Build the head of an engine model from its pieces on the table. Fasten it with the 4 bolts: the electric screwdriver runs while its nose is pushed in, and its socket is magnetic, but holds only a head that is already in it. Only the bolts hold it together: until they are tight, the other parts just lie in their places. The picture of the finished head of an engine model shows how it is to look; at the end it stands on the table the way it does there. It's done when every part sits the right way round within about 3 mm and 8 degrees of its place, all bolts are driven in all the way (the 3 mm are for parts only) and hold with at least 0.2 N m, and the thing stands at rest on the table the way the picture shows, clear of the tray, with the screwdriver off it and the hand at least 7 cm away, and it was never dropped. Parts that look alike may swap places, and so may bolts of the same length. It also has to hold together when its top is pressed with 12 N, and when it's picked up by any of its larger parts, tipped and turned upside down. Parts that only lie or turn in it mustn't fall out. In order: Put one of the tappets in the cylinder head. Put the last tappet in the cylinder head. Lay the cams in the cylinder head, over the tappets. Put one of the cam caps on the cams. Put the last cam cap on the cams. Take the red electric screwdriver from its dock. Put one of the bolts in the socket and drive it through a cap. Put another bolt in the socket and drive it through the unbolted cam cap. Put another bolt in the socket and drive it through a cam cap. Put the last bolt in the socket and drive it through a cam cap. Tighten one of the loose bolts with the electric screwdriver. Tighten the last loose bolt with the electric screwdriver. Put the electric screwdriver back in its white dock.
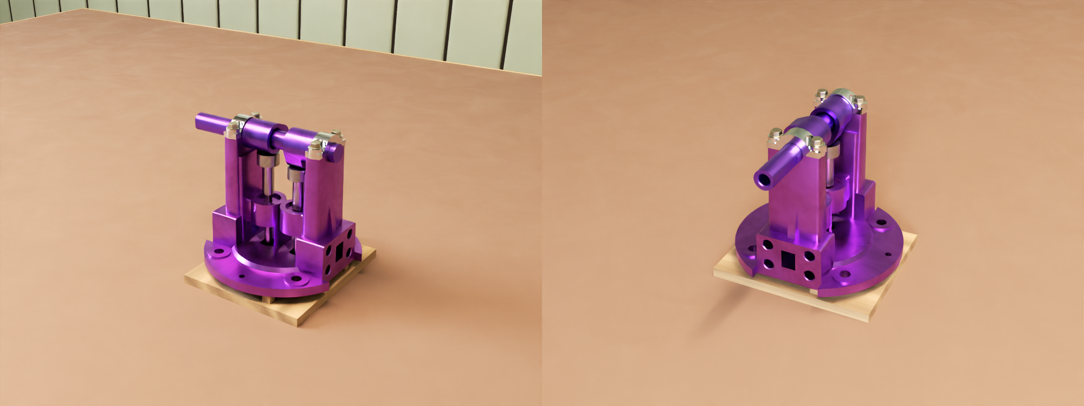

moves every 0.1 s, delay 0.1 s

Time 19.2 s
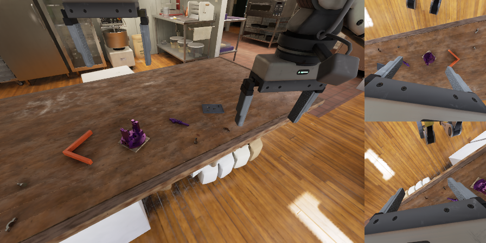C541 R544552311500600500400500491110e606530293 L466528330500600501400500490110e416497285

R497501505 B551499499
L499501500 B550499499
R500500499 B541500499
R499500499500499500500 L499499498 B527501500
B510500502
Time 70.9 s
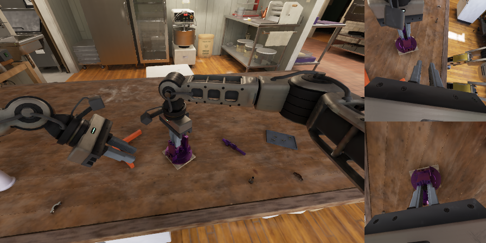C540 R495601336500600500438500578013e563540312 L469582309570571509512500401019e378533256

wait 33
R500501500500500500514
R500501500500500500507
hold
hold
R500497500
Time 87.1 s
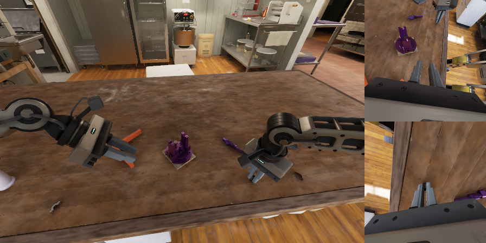C540 R558613310500600500440500580008e619540276 L469582309573568509515497401022e378532256

R475480503498500515500 L510504501488490479500
R464483503497500523500 L511505501486489475500
R457486503496500528500 L511505502484490474500
R454488501496500531500 L511505502483492473500
R453487500496500531500 L511505502482493473504
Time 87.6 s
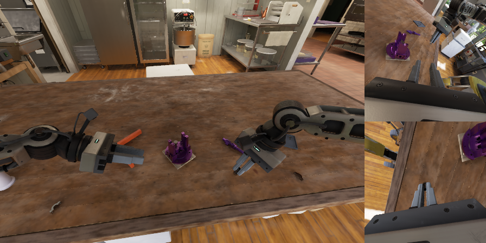C540 R541604311464593494443483580008e620539275 L475584310593535511524464410024e378545252

R453485501496500531500 L511506501482495473500
R454484502496500531500 L511505500483497474500
R454484503497500532500 L512504501485499479500
R454484503497501532500 L513502502489500485500
R455483503496501531500 L514500502495500492500
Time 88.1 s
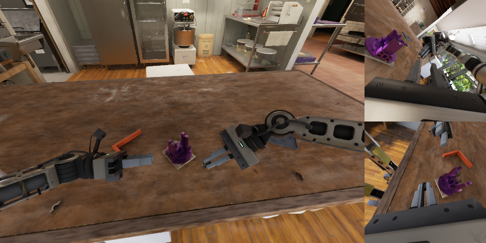C540 R516595312420558489460460582008e618546276 L481587311599496512506432427028e383563252

R459482502496500529500 L514499501498500497503e507505507
R466484502497500525500 L511498501
R474488502498501520500 L506499501500500500495
R482492501498501515500 L503500500
R488495500499500510500
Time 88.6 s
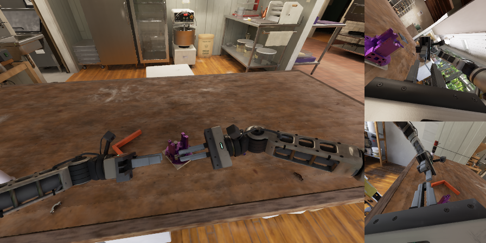C540 R498588313402517488481451585008e610562279 L486587312599491512502429430026e386567255

R492497499499500506500
R495498500500500503500
hold
hold
hold
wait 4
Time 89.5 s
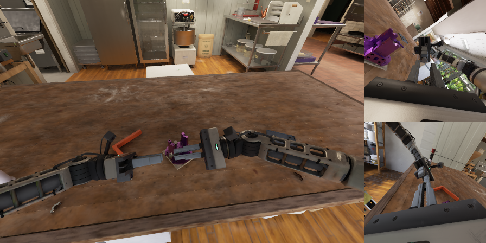C540 R495587313401509487485450585008e607568279 L486587312599491512503429430026e387567255

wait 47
L502500501
L508500503
L513500504500500500497
L514500504500500500507
L511499503
L508499501
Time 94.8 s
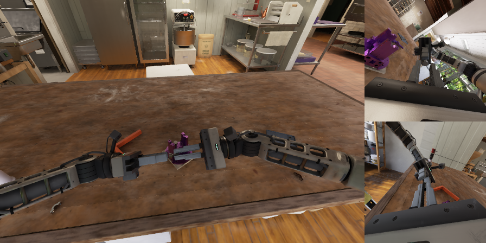C540 R495587313401509487485450585008e607568279 L491587313599491512502429430023e389569257

L505499500
hold
L501500500500500500503
L500500500500500500477
hold
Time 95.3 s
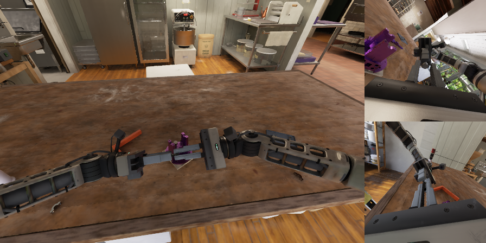C540 R495587313401509487485450585008e607568279 L493587313599491512502429430026e390569258

hold
hold
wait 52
R500500500500500500514
R500500500500500500512
hold
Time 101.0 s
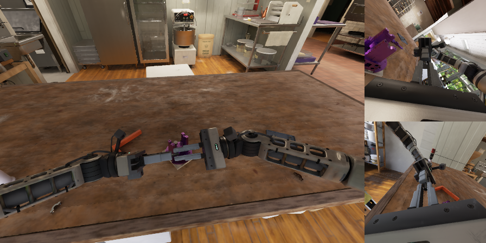C540 R495587313401509487485450585021e607568279 L493587313599491512502429430013e390569258

hold
R504500500 L498500500
R512500502e507494497 L490501499
R520500504499500499500 L486501500500500503500
R526500506497500496500 L491499503500500508500
R529503508493501491505 L500496508500500515500
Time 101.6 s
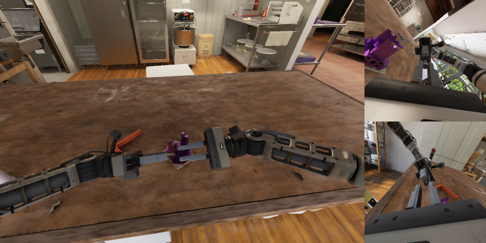C540 R500586314401509487484451586020e610565278 L490587313599493512504429430013e388568257

R528508509487503483500 L507495512501501523500
R527511511483505478500 L510494516501501530500e501446533
R526511513482507476500 L511493518500501532500e510438537
R527511514482509475500 L510493519500501532500e520432538
R527511514483510475500 L508494519500502532500
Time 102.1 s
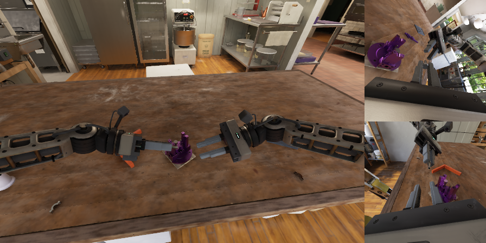C540 R514590319408536488480478595025e616552277 L493584320593535511532437429013e388545270

R527511514484511476500 L507497519500502533500
R527511514485513476505 L506501520499503533500
R527512513485516475504 L506504520499503533500
R528513514487517475500 L506507518499504533500
R530512515489518476500 L505508517499504533500
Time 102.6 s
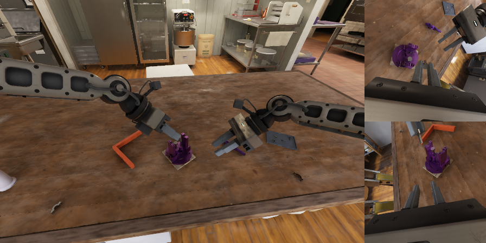C540 R529597327430571491500513599030e616542280 L497585330558581506558464426013e412512287

R530510514490519476500 L505508517498504532500
R529509513491520476503 L505508516497504530500
R528509513493521476500 L505508512498504524500
R529509512495521476500 L504509508499503517500
R529507511497522477500 L502512504499502509500e518516504
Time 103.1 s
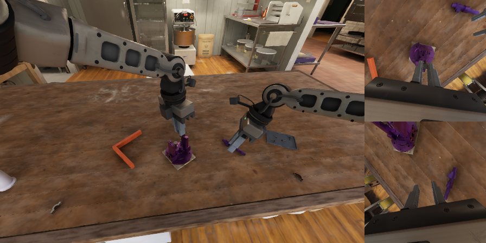C540 R545603334464593495542521588032e613537285 L500589338507600500563496422013e446507293

R527506511499521479500e490491511 L501513502
R522508510500517482500 L500510501e497512503
R516511507501512487506e492497509 L500506501
R509513504500507493500 L500504500
R503510502
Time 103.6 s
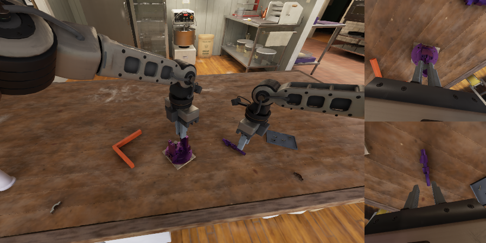C540 R558607339498600499573502568032e608534290 L500594340499600499562500421013e451513295

R500510499500500500497
R500507500
hold
hold
hold
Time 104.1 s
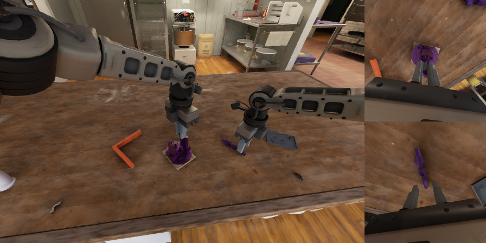C540 R559611340500600499575501567035e607535291 L500594340499600500562500421013e451513295

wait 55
L500501499
hold
L499501500
L499501500
L500502500
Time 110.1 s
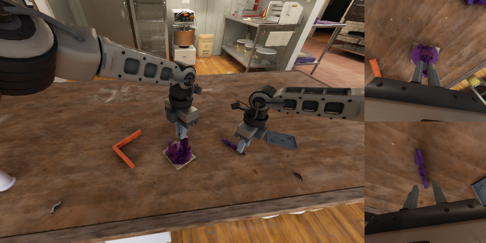C540 R559611340499600499574501567035e607535291 L500594340499600500562500421013e451513295

L501502500e498505501
L501502500
L500502500e496507502
L500502500
L500503500
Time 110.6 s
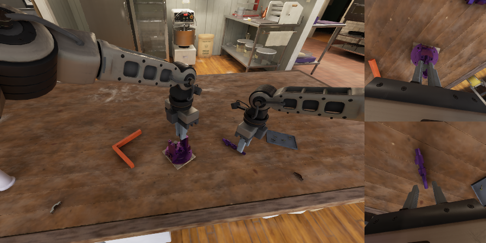C540 R559611340499600500574501567035e607535291 L500595340499600499562500421013e450514295

L500503500
L500503500
hold
hold
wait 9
L500504500
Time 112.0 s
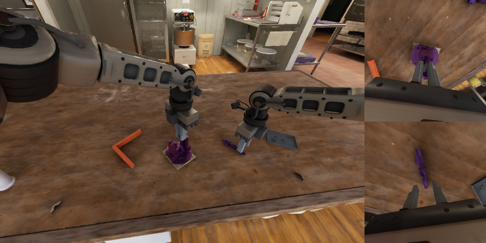C540 R559611340499600499574501567035e607535291 L500596340499600499562500421013e449515296

L500508500
L500510500
L500509500
L500508500
L500506501
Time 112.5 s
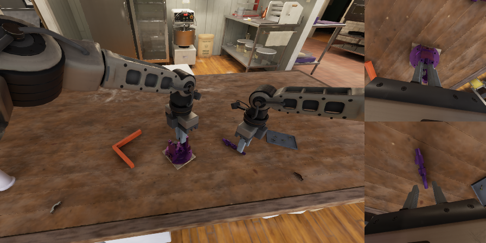C540 R559611340499600499574501567035e607535291 L500600340499600499562500421013e450517296

L500503501
hold
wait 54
R500500500500500500491 L500500500501500500515
R499506501 L500501500500500500507
R499515502500500500495
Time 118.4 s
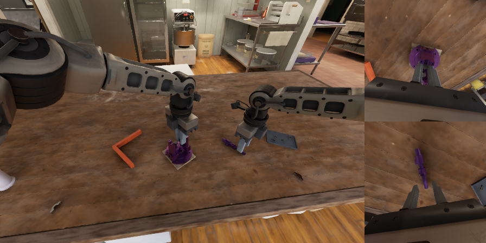C540 R559611340499600499574501567027e607535291 L500601340499600500562500421021e450518296

R499520502 L501495500
R500517501 L501485500
R500511500 L500480500
R500507500 L499482499
R500504501 L500487499
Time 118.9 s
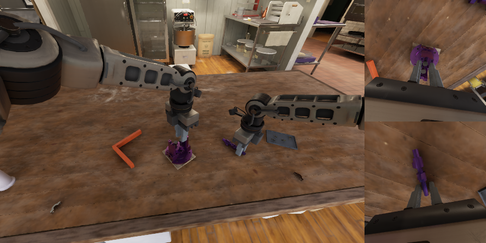C540 R558619340500600499574501567022e606538292 L500596340499600499562500421020e450516296

L501492500
L500497501
L500499501
hold
R500503501500500500479
